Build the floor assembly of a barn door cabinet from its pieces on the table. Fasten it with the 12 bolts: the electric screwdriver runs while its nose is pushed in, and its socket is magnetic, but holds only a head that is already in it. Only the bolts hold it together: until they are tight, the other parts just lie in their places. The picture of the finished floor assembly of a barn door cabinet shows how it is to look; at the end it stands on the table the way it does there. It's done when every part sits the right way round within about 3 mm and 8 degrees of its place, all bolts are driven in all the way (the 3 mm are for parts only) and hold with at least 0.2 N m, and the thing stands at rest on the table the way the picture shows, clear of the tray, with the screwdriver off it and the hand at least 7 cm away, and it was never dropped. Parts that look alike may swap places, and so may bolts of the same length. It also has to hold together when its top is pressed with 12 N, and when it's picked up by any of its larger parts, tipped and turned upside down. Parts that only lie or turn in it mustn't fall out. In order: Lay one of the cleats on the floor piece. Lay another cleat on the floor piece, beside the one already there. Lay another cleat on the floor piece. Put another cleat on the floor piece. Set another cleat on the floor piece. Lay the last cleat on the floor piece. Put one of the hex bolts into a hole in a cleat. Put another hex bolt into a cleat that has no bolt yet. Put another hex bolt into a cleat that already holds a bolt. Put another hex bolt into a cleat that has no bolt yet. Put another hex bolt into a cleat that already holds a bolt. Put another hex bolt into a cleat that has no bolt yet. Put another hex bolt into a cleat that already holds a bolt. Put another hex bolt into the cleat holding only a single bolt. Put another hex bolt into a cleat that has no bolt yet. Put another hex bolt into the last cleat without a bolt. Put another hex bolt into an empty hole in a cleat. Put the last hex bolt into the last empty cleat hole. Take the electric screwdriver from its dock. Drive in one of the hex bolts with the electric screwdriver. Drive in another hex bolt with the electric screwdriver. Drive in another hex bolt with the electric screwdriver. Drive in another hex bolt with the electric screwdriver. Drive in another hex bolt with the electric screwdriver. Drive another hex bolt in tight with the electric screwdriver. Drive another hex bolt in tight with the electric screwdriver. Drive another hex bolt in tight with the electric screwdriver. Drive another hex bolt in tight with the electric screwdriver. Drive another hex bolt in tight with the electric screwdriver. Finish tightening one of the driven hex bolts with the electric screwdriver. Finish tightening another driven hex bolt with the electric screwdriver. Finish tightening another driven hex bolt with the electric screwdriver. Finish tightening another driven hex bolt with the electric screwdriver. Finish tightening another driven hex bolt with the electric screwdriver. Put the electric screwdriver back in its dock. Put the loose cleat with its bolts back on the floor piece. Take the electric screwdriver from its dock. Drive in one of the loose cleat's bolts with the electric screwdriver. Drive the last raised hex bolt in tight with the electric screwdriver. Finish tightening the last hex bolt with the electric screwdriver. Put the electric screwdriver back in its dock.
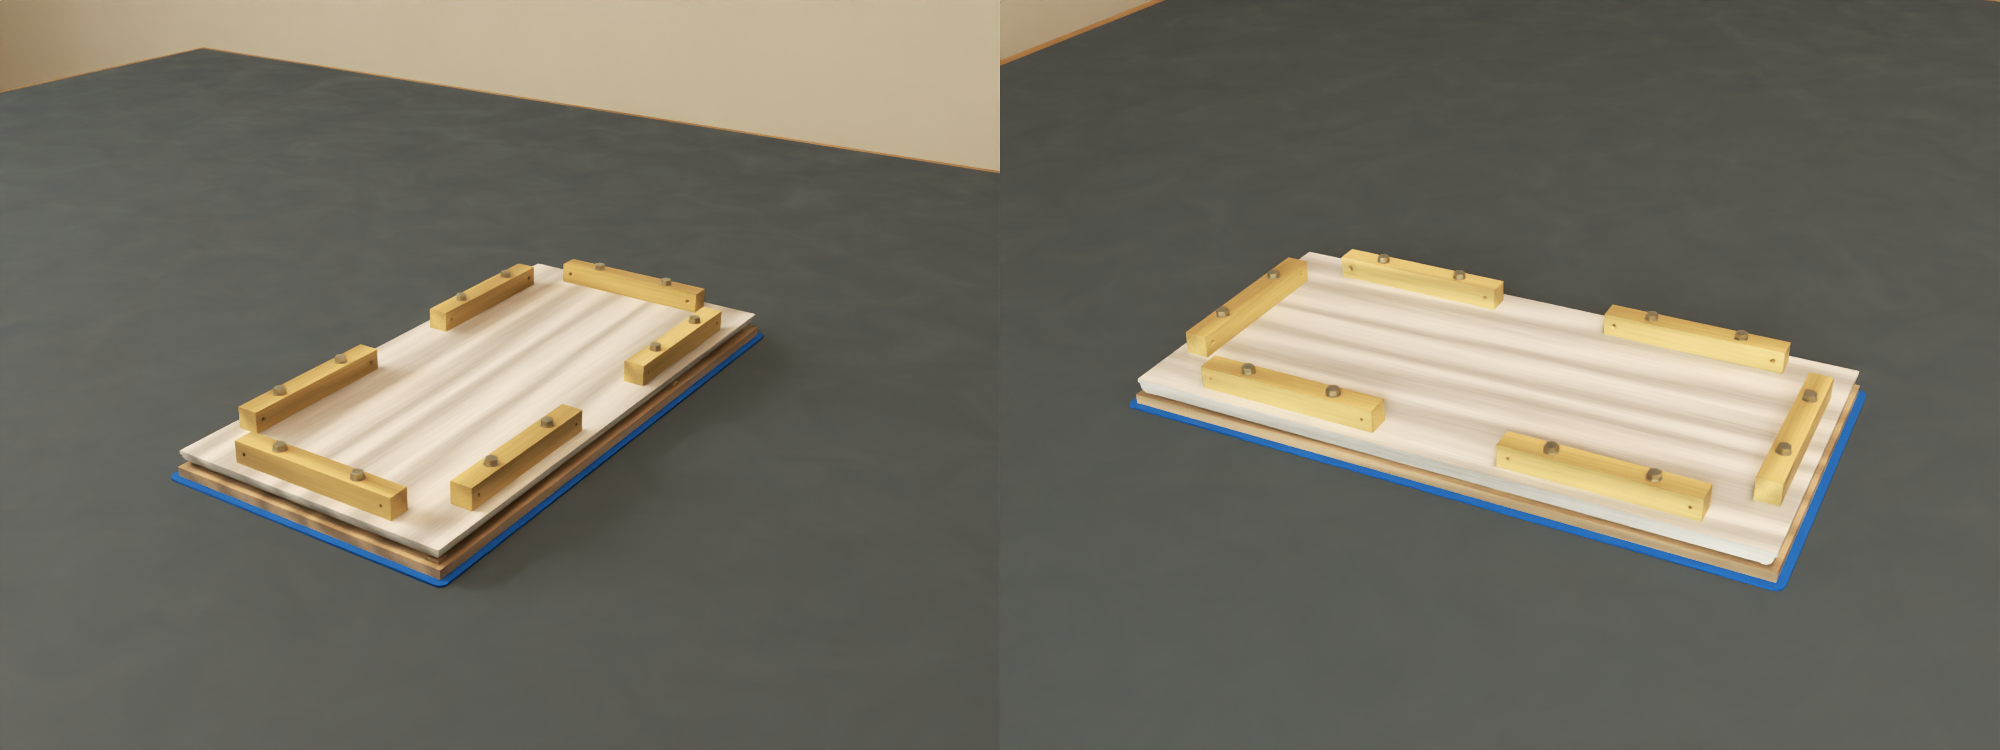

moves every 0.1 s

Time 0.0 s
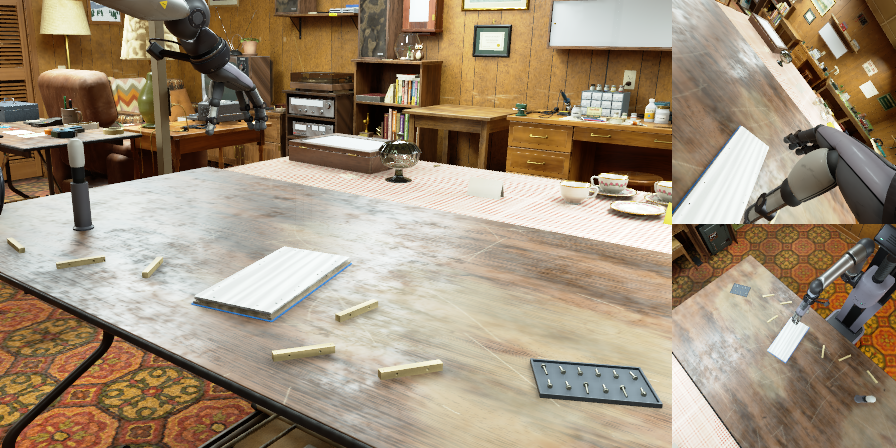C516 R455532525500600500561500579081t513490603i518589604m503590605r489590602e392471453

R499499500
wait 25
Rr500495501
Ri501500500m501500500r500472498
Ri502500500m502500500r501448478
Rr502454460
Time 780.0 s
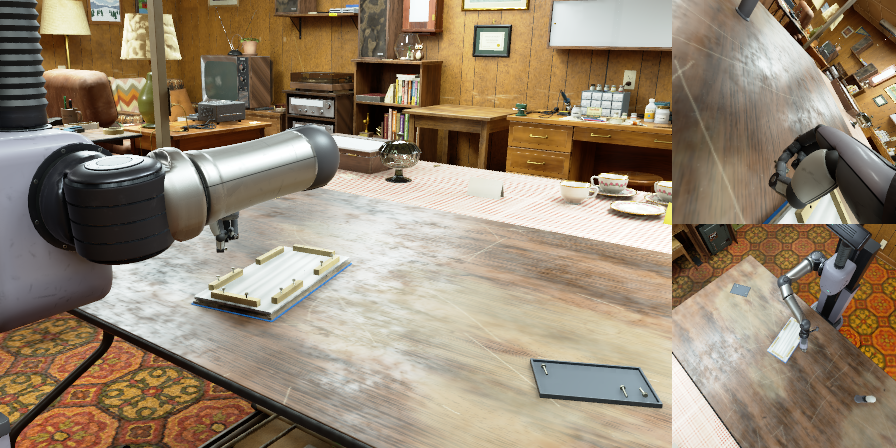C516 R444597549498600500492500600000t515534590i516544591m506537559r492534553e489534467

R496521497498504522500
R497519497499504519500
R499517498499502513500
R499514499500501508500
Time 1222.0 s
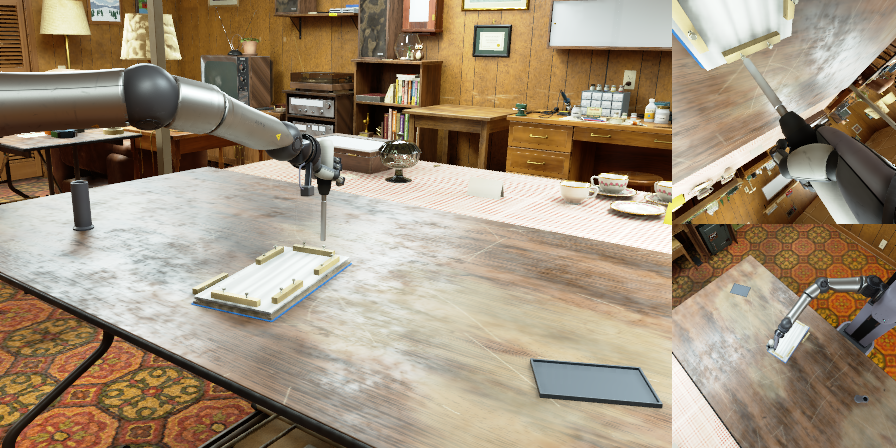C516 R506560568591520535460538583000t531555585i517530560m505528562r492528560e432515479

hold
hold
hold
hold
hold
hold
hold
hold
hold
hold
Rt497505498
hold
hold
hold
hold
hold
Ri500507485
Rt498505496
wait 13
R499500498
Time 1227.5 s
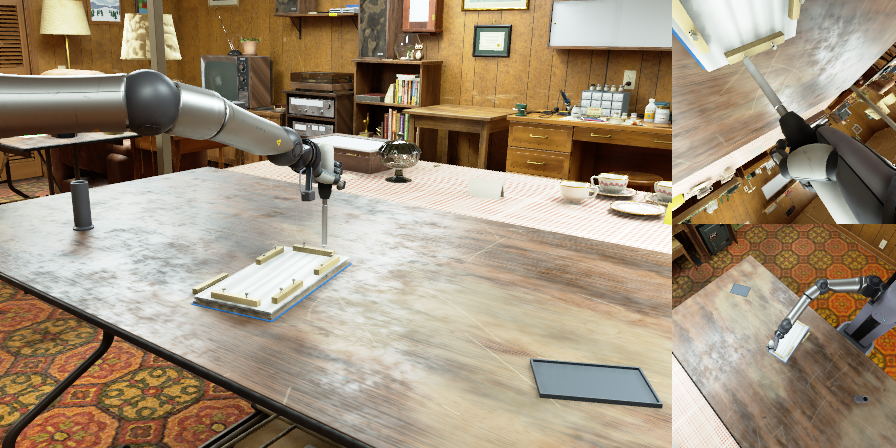C516 R507562569592519535460539583000t531555585i516530560m505528562r492528560e432517480

hold
hold
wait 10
R498499500
R498500500
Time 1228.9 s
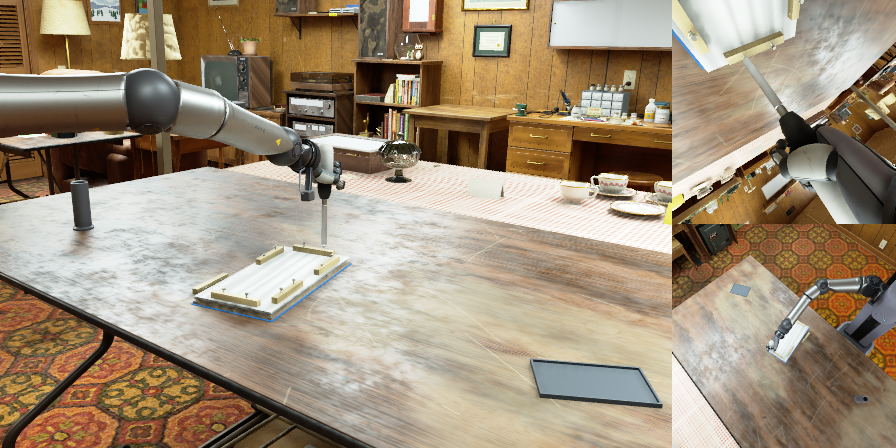C516 R506562569592519535460539583000t531555585i516530560m505528562r492528560e432517480

R498501500
R498501500t498506496
R498501500
R499502500
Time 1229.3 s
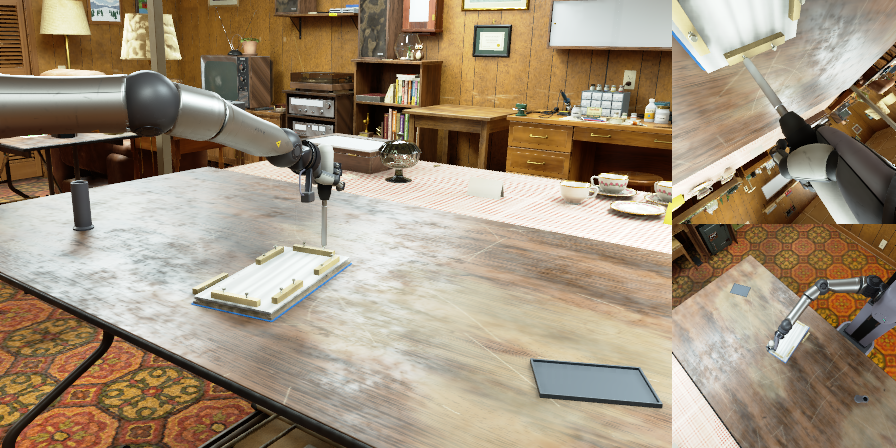C516 R506563569592519535460539583000t531555585i516530560m505528562r492528560e432518480

hold
R499503499m500507479
R499504499
hold
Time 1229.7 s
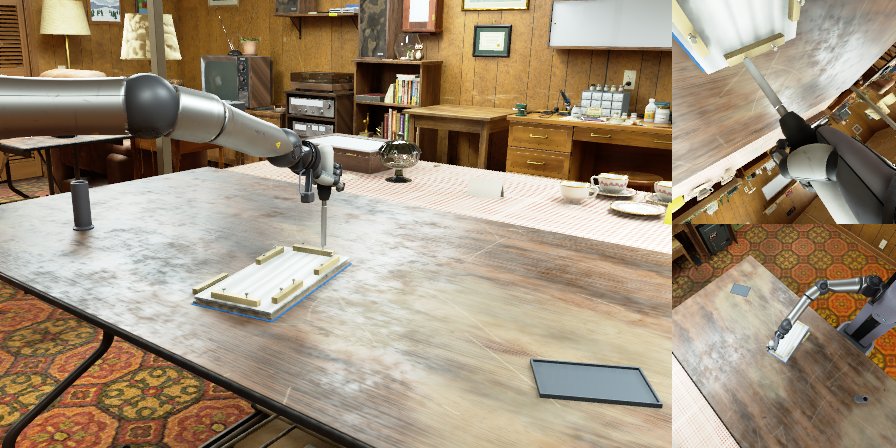C516 R506563569591520535460538583000t531555585i516530560m505528562r492528560e432519480

hold
hold
Rt497506497
hold
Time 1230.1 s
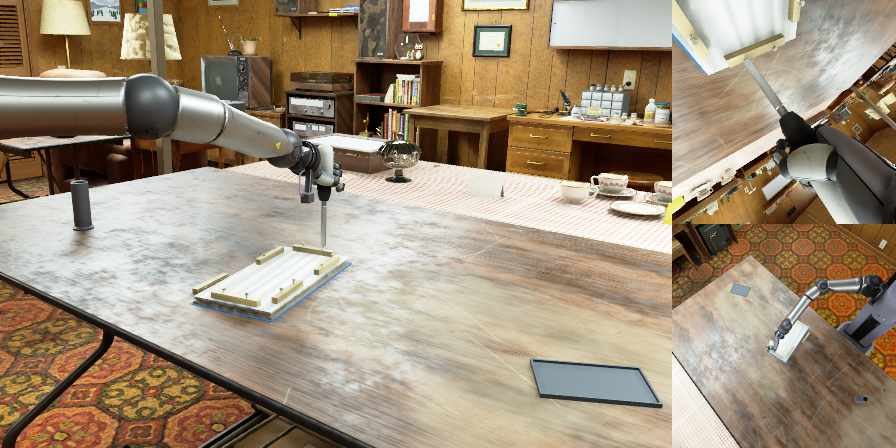C516 R506563569591520535460538583000t531555585i516530560m504528561r492528560e432519480

hold
hold
hold
hold
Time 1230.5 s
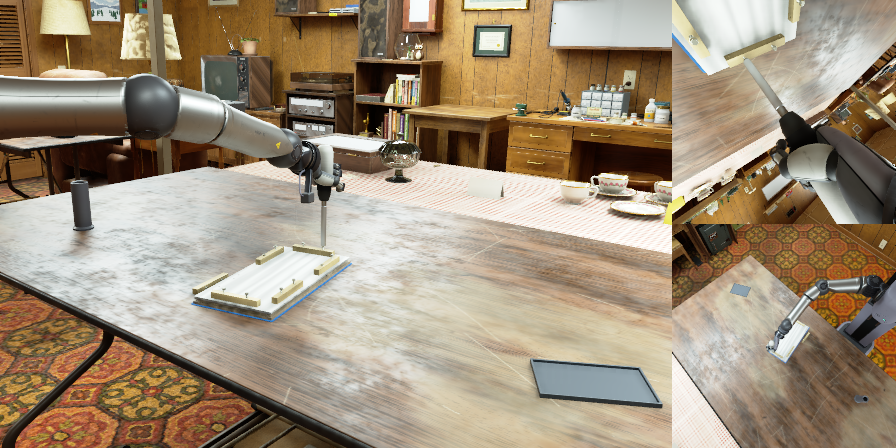C516 R506563569591520535460538583000t531555586i516530560m504528561r492528560e432519480

R500503501
hold
Rt498507496
hold
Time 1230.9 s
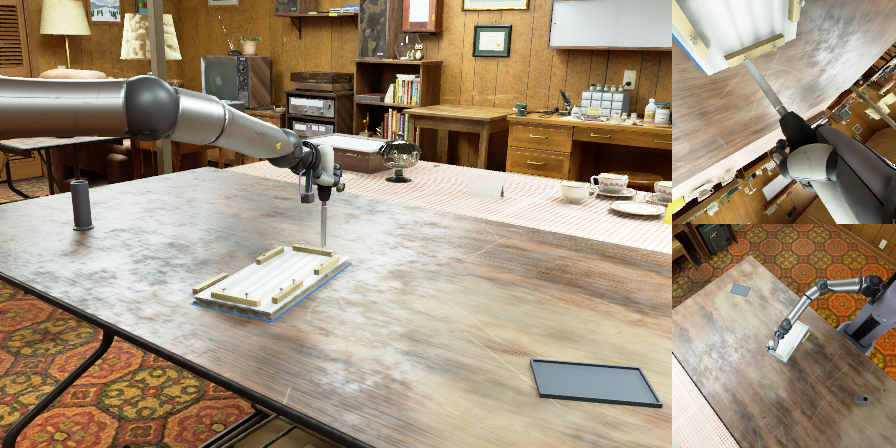C516 R506563569591520535460538583000t531555586i516530560m504528561r492528560e432520480

hold
hold
hold
Ri501508486
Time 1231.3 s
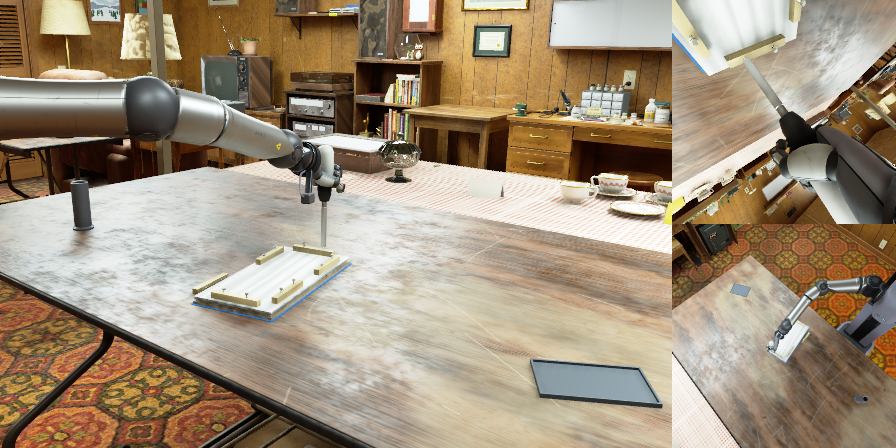C516 R506564569591520535460538583000t531555586i516530560m504528561r492528560e432520480

hold
hold
hold
hold
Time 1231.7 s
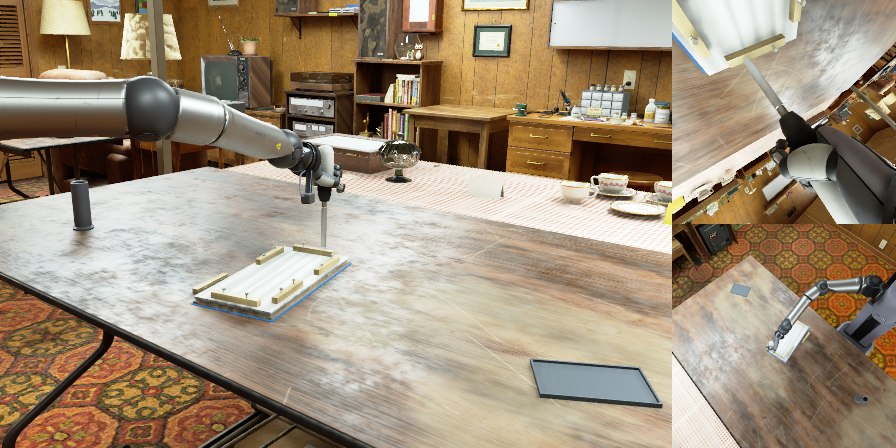C516 R507564569591520535460539583000t531555586i517530560m504528561r492528560e432520480

R499502500
hold
R499503500
hold
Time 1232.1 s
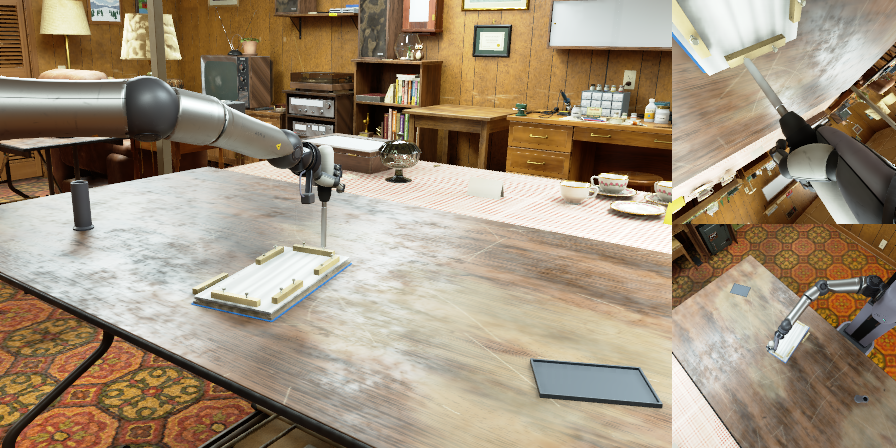C516 R506564569591520535460538583000t531555586i517530560m504528561r492528560e432520480

Rt497506496
R499503501
Ri500508486
hold
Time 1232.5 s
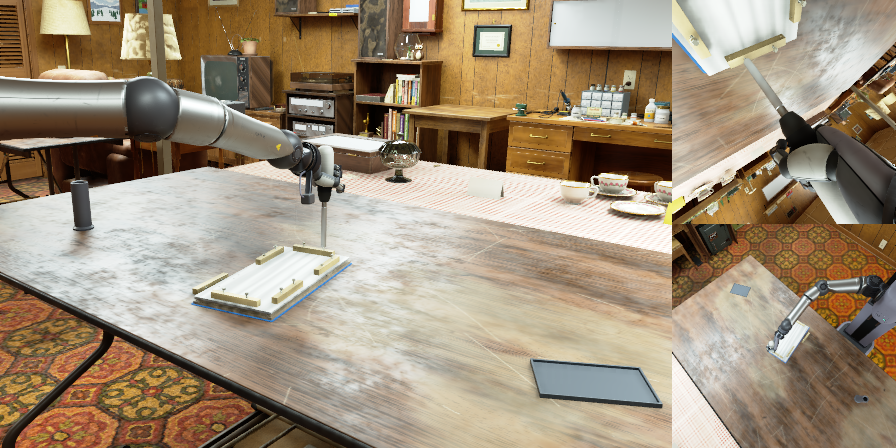C516 R506564569591520535460538583000t531555585i517530560m504528561r492528560e432520480

R499503500
hold
hold
hold
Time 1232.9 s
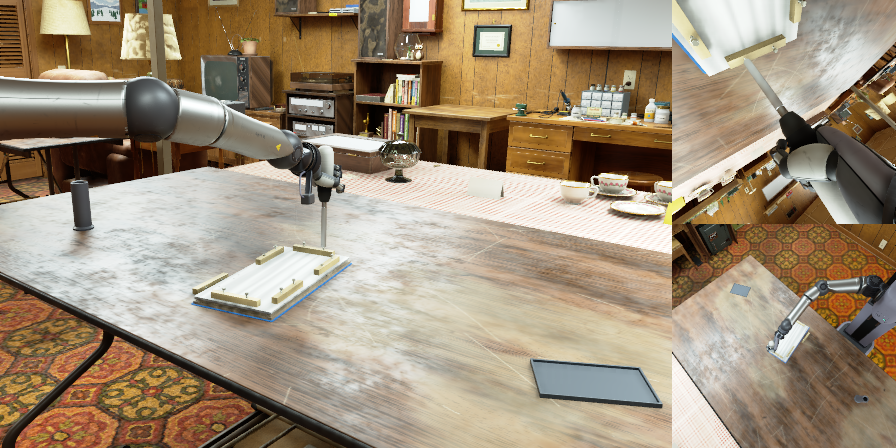C516 R506564569591520535460538583000t531555585i516530560m504528561r492528560e432520480

hold
hold
hold
hold
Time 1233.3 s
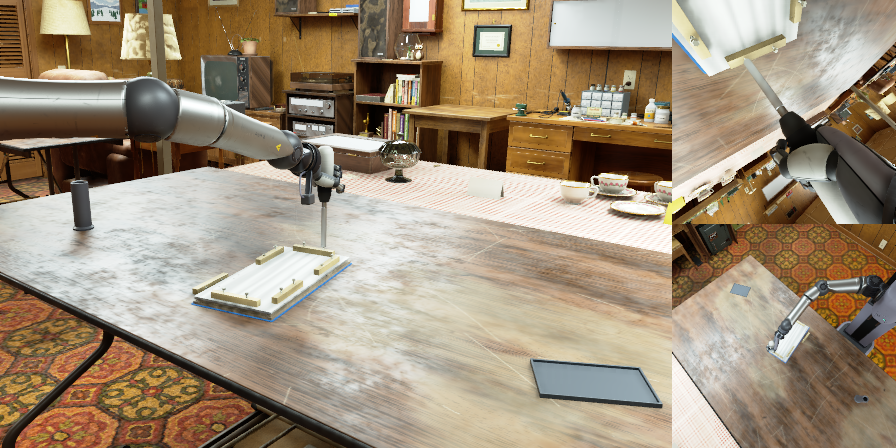C516 R506564569591520535460538583000t531555585i516530560m504528561r492528560e432520480

hold
Rt498505497
R499504500
R499505500
hold
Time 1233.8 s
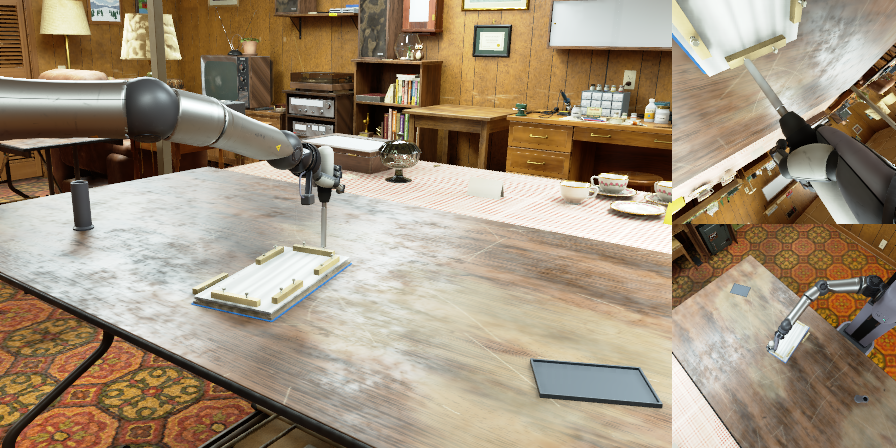C516 R506564569591520535460538583000t531555585i516530560m504528561r492528560e432520480

hold
hold
R499505500
hold
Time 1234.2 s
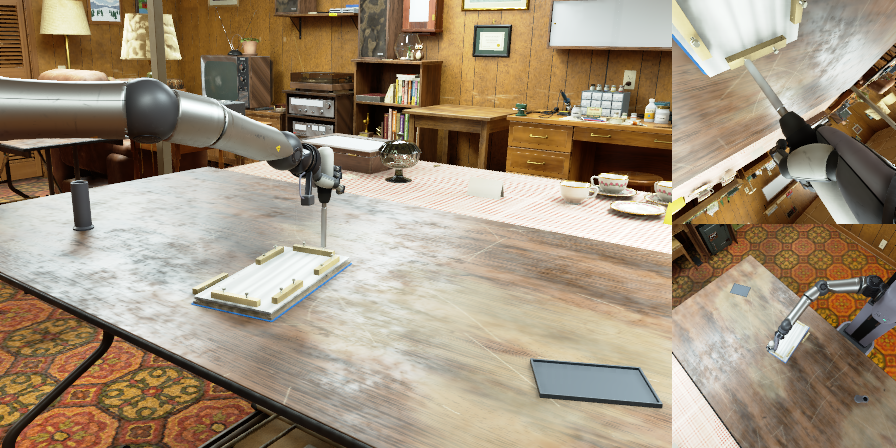C516 R506565569591520535460538583000t531555585i516530560m504528561r492528560e432520480

hold
hold
hold
Rm501507479
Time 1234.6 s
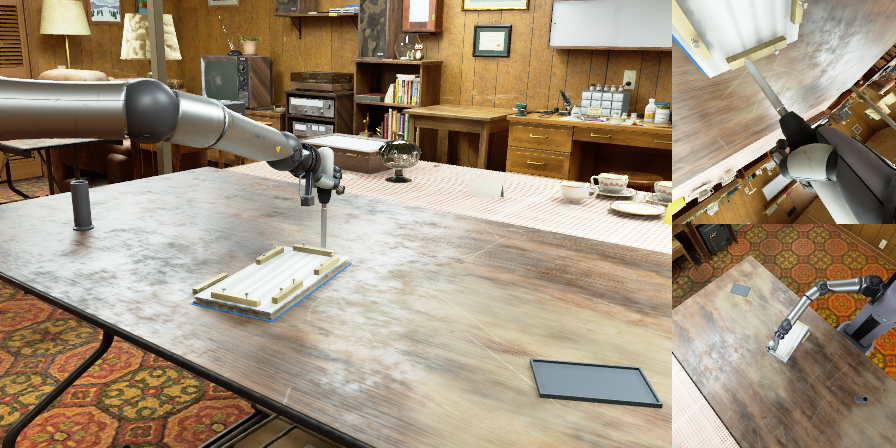C516 R506565569591520535460538583000t531555585i516530560m504528561r492528560e432521480

hold
R500504501
hold
R499504501
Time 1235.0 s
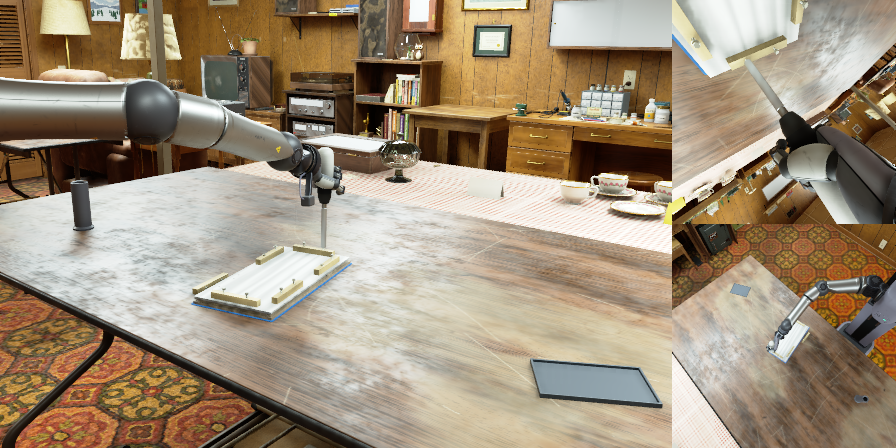C516 R506565569591520535460538583000t531555585i517530560m505528561r492528560e432521480

hold
R499504501
hold
hold
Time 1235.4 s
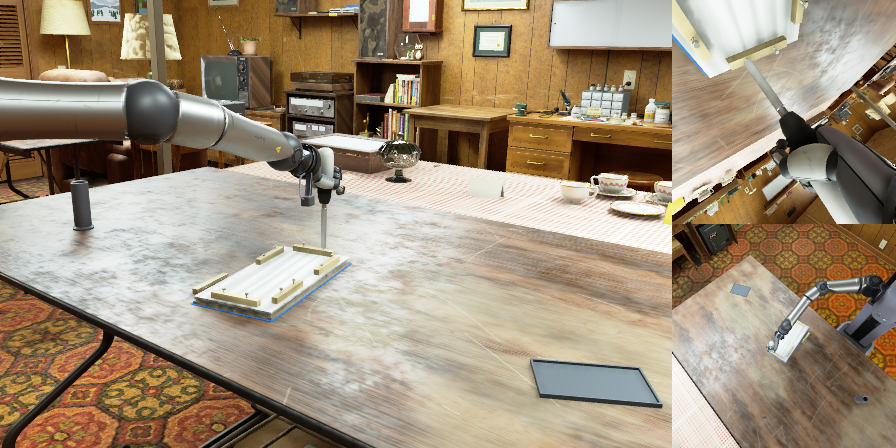C516 R506565569591520535460538583000t531555585i516530560m505528561r492528560e432521480

R499504500i500508485
hold
R499504500m500507480
R499504501
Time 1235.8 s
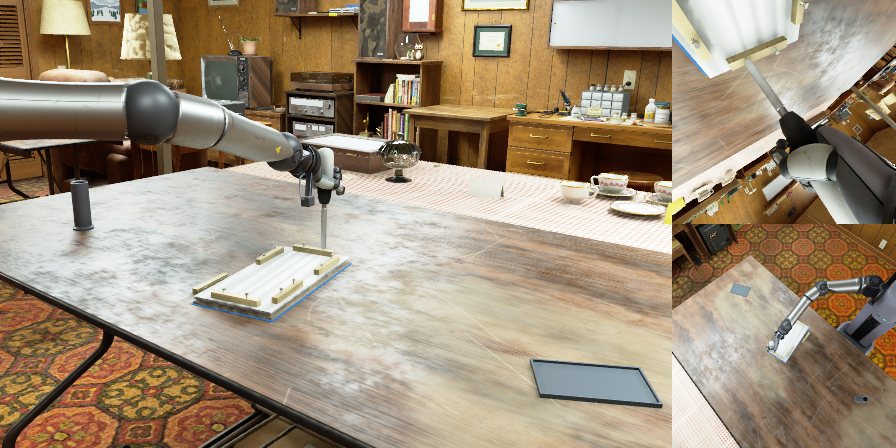C516 R506565569591520535460538583000t531555585i516530560m505528561r492528560e432521480

hold
hold
hold
Rt497505497
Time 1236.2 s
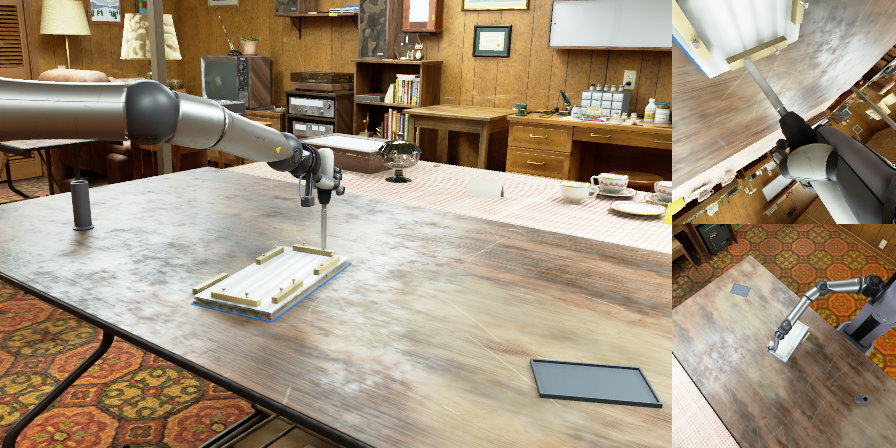C516 R506565569591520535460539583000t531555585i516530560m505528561r492528560e432521480

hold
hold
hold
hold
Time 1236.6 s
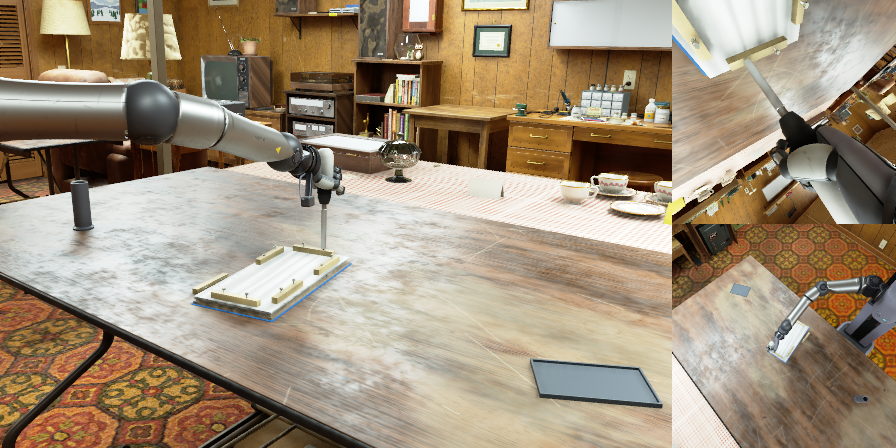C516 R506565569591520535460539583000t531555585i516530560m505528561r492528560e432521480

hold
hold
hold
hold
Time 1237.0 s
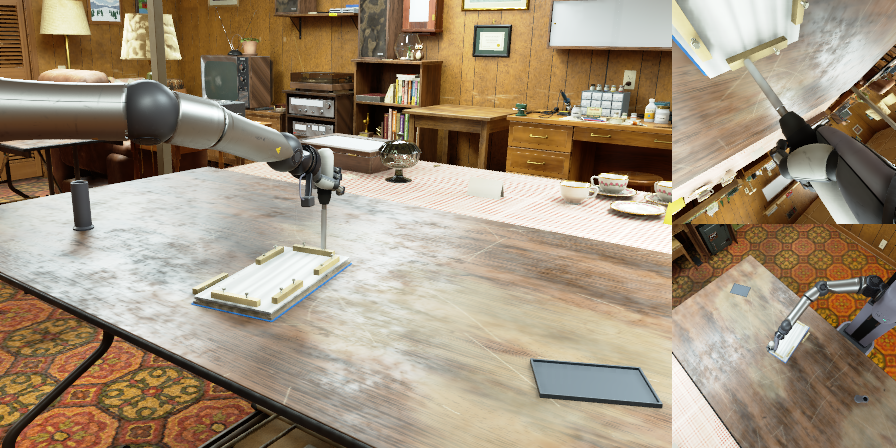C516 R506565569591520535460539583000t531555585i516530560m505528561r492528560e432521481

hold
hold
hold
hold
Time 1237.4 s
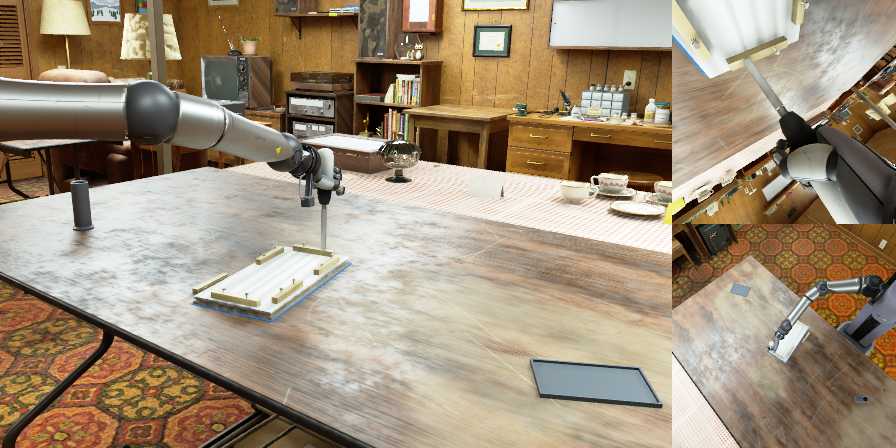C516 R506565569591520535460539583000t531555585i516530560m505528561r492528560e432521481

hold
hold
hold
hold
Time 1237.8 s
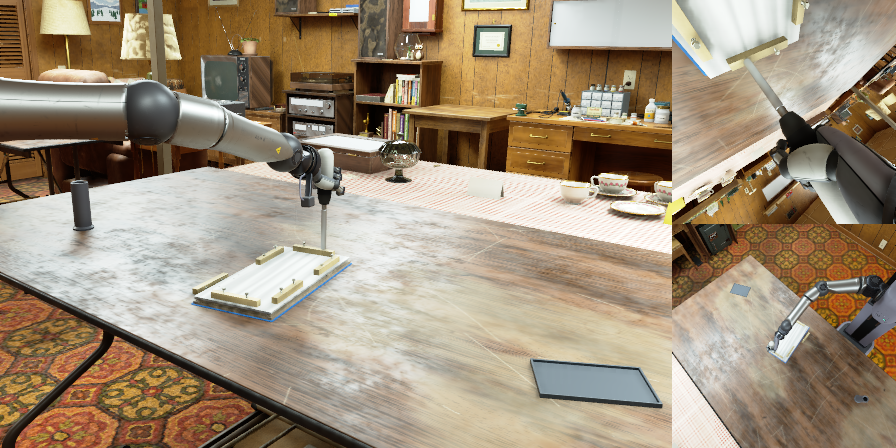C516 R506565569591520535460539583000t531555585i516530560m505528561r492528560e432521481

Rt498506497
Ri501508485
hold
hold
hold
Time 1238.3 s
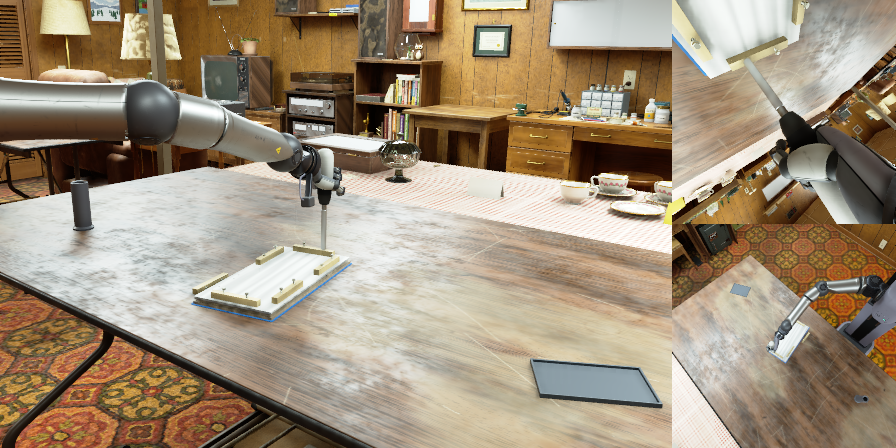C516 R506565569591520535460539583000t531555586i517530560m505528561r492528560e432521481

hold
hold
hold
hold
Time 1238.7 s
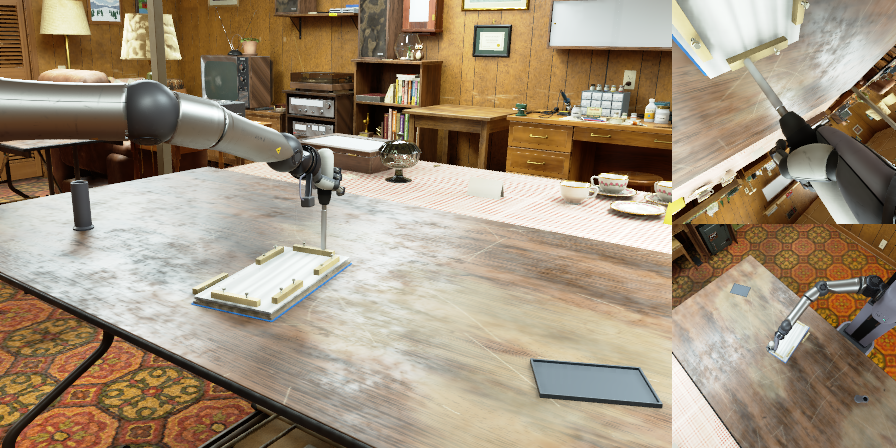C516 R506565569591520535460539583000t531555586i517530560m505528561r492528560e432521481

hold
Rt498506496
hold
hold
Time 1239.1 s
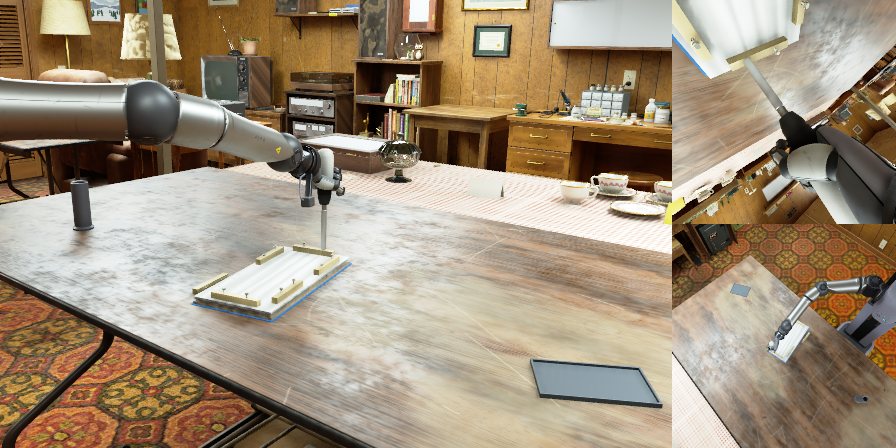C516 R506565569591520535460539583000t531555586i517530560m505528561r492528560e432521481

hold
Ri500508486
hold
hold
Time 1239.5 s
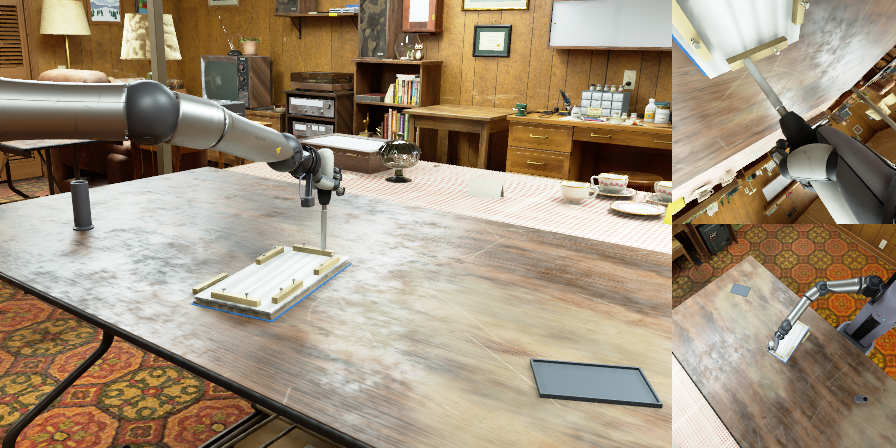C516 R506565569591520535460539583000t531555585i517530560m505528561r492528560e432521481

hold
Rr501507478
hold
hold
hold
